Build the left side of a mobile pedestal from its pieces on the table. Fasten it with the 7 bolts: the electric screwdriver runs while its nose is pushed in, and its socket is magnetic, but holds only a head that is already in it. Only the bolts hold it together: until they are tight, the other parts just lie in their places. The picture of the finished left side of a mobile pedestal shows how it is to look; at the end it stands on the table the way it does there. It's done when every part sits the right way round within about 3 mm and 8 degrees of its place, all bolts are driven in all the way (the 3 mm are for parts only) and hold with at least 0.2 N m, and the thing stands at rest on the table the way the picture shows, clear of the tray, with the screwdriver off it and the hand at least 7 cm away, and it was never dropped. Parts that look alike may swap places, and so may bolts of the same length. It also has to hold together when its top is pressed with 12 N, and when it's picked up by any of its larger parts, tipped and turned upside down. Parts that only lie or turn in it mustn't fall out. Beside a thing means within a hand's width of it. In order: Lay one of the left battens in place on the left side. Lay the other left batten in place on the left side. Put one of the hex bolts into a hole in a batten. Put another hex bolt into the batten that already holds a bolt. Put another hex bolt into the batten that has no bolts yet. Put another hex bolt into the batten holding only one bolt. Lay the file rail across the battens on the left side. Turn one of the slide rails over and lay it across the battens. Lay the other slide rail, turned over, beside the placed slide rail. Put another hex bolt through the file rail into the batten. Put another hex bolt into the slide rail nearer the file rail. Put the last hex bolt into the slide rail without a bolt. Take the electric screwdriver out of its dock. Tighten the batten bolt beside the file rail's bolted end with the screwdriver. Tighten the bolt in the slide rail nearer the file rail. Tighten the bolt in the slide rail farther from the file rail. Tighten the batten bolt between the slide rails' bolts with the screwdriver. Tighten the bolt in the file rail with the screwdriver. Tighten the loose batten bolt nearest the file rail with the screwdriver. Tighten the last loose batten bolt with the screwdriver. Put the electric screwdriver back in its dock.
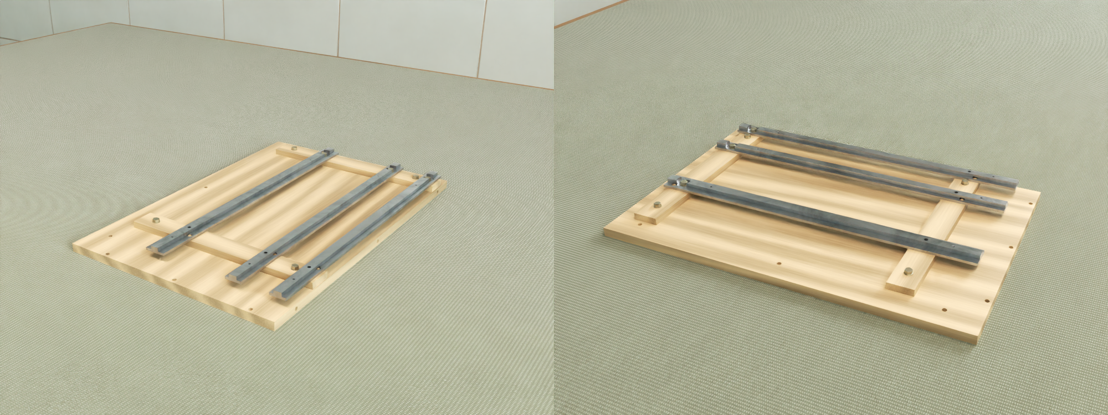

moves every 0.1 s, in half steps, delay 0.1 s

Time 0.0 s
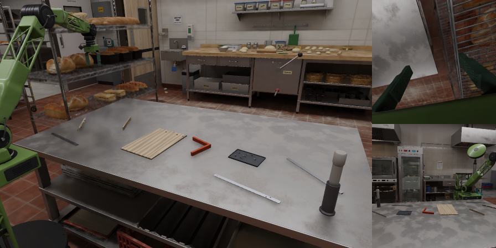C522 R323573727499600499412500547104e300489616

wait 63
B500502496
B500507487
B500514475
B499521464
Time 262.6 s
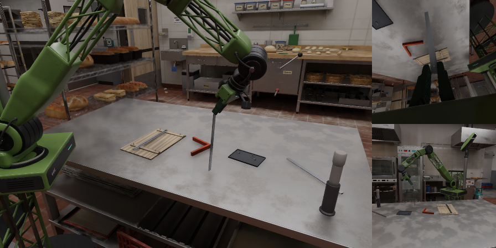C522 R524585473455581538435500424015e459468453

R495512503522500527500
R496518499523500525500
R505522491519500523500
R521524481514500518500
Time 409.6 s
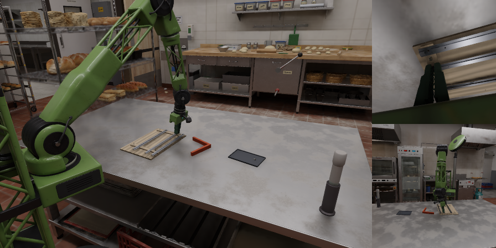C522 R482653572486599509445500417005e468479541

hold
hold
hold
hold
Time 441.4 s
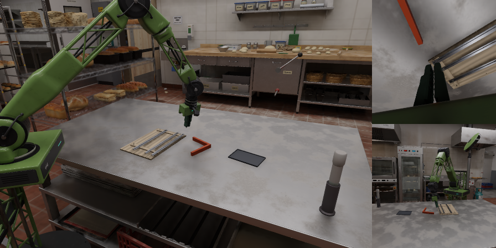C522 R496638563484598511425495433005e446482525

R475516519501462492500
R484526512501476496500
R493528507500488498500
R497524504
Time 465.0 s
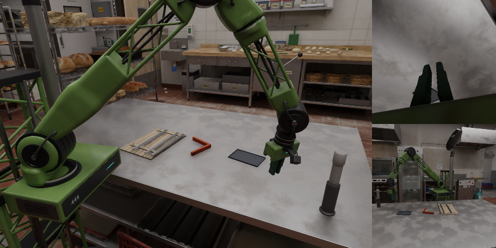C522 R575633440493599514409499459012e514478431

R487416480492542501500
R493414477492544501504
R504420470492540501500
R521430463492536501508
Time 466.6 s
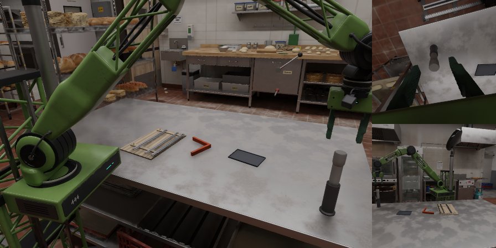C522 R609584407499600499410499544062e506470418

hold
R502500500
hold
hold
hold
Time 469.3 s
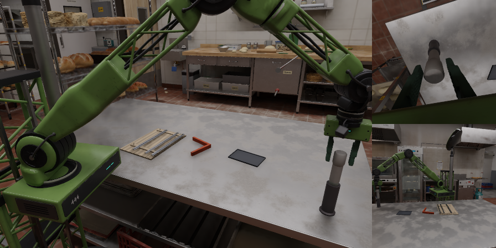C522 R615609416499600499411500545050e518483422

R498526500
R498516500
hold
hold
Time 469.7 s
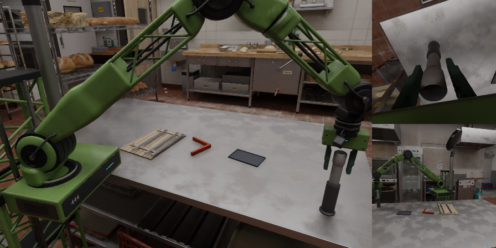C522 R615616416499600499411500545050e520486422

hold
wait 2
R500500500500500500460
hold
hold
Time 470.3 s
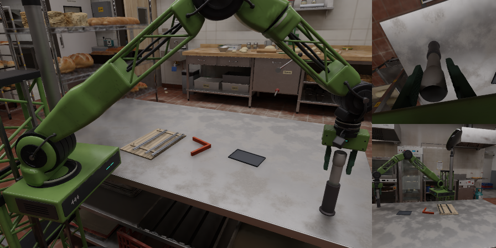C522 R615616416499600499411500545047e520486422

hold
hold
hold
hold
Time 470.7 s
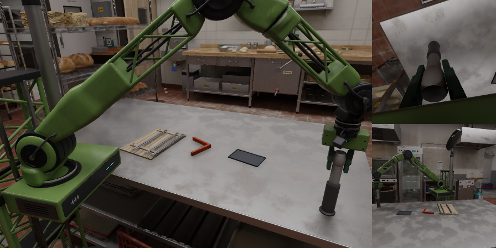C522 R615616416499600499411500545035e520486422

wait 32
R500494500
R500486500
R500470500
R500458500
R500446500
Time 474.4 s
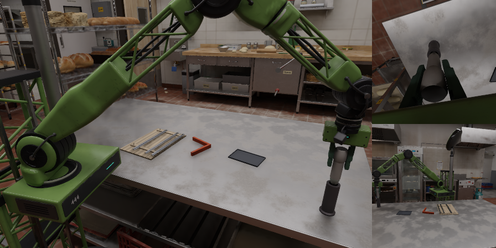C522 R615611416499600499411500545035e519485422

R500440500
R498436500
R500436500
R500438498
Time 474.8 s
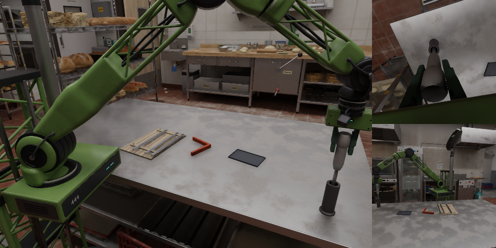C522 R615598416499600499411500545035e515479422

R498440500
R500446500
R502454500
R502468500
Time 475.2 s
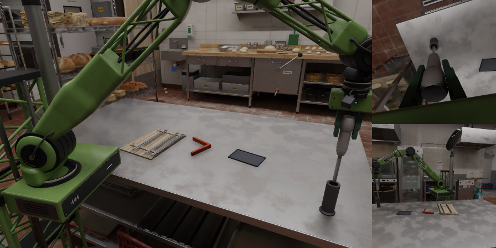C522 R615586416499600499411500545035e511475423

R500478500
R500490500
hold
R500498500
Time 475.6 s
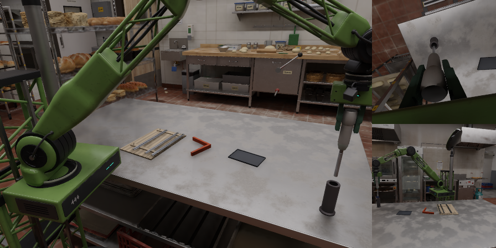C522 R615582415499600499411500545035e509473423

hold
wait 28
B497501504
B489502513
B478504524
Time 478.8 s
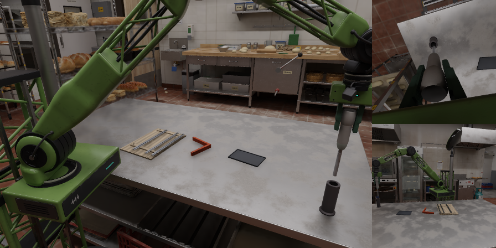C522 R615582418499600499411500545035e509473424

B468507535
B460510545
B453514553
B447517560
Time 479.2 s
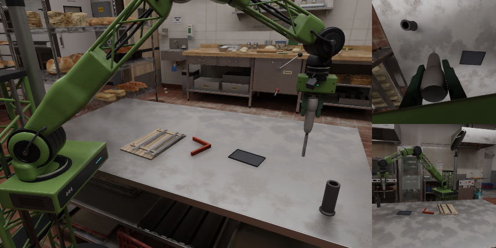C522 R601582454499600499406500534035e498473444

B442520565
B441525568
B442529569
B444531568
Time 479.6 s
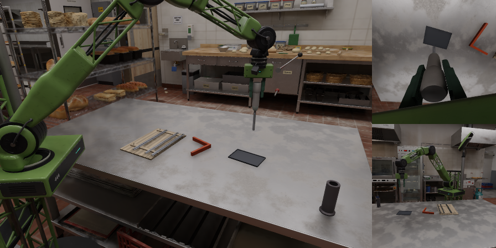C522 R569582517500600498401500514035e471473484

B448533565
B454533561
B460531555
B468528547
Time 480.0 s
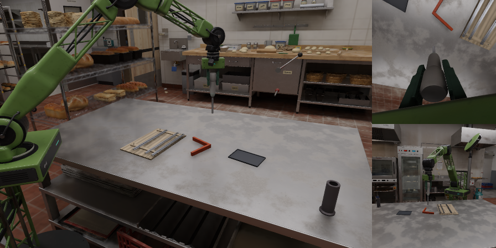C522 R528582575500600498400500494035e437473523

B476524537
B483517527
B490510516
hold
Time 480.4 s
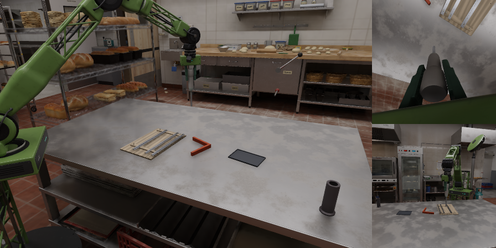C522 R503582603500600498401500484035e415473545

hold
hold
hold
hold
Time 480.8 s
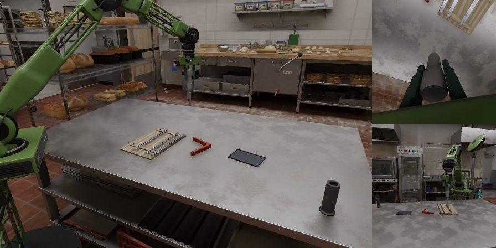C522 R503582604500600499401500483035e414473547

hold
hold
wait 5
R496498499500498500500
R488498496500494500500
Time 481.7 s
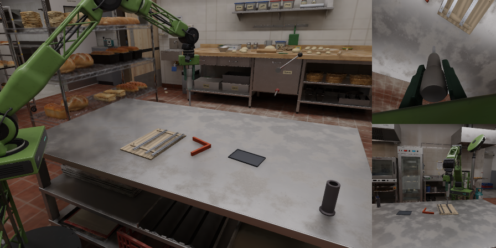C522 R503582604500600498401500483035e413473547

R475500492500488500500
R455502488500478500500
R438504483500470500500
R423504475500464500500
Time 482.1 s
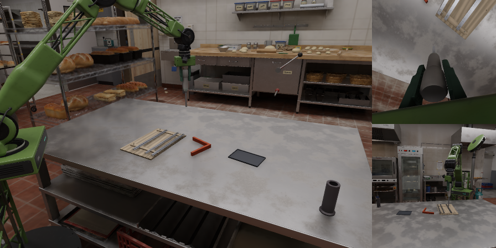C522 R495583602500600499404500470035e410469546

R415508472500458500500
R411508473498456500500
R412508478498456502500
R412508478500456502500
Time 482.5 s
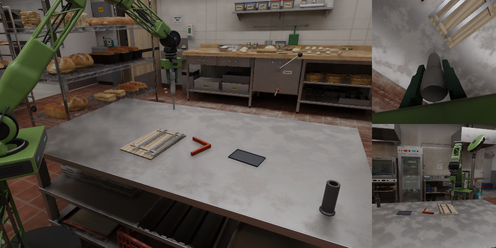C522 R476585596502600499419500442035e398459542

R417510476500460502500
R428514480500466500500
R446524484500472500500
R464534485498480502500
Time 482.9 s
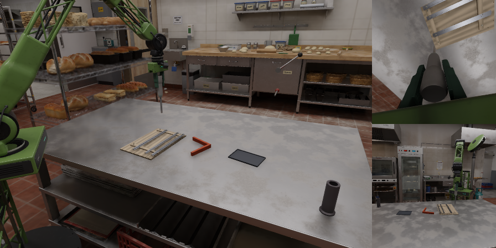C522 R459589592502600499439501421035e388451539

R479544491498488502500
R490556497
R496556499
R500548500
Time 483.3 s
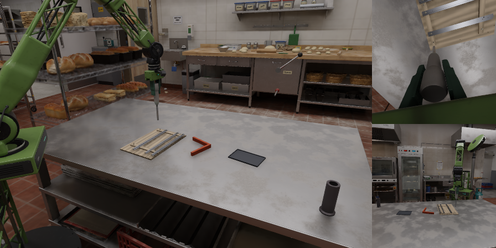C522 R455600590501600498445499416035e390453541

R500538500
R500524500
R500512500
hold
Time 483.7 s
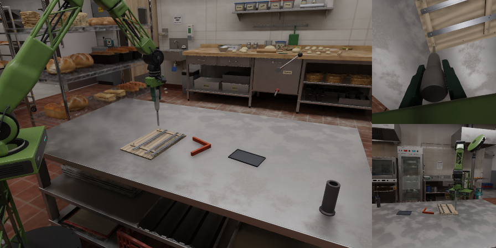C522 R455608590501600498445499416035e394457545

R500500500
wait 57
R502498498
R505500497
R507504495
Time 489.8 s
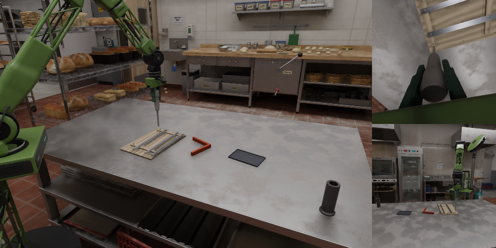C522 R455608590501600498445499416035e394457545

R509508495
R507510495
R503510496
R500508500
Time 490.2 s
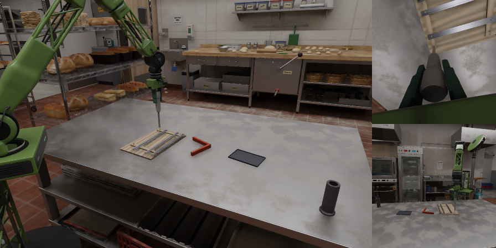C522 R457610589501600498445499416035e396459545

R500506500
R500506500
R500506498
R500504500
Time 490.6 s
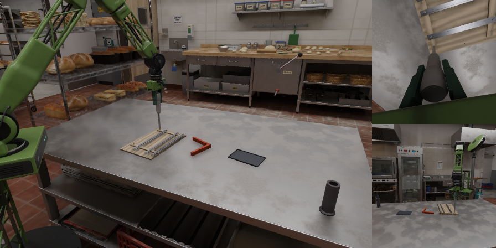C522 R457612589501600498445499416035e397460545

R500504500
R500506500
R500506500
R500508500
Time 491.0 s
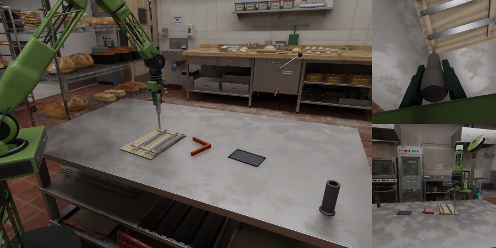C522 R457613589501600498445499416035e398460546

hold
R500508500
hold
hold
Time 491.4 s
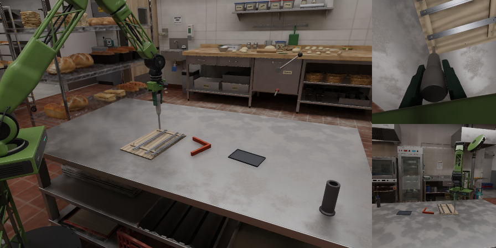C522 R457613589501600498445499416035e398460546

hold
hold
hold
hold
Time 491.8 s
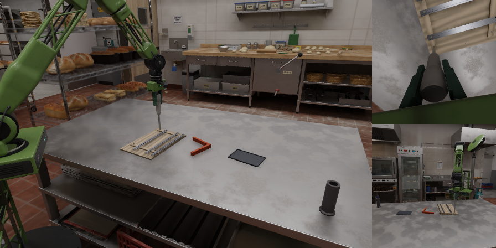C522 R457613589501600498445499416035e398460546

hold
hold
hold
hold
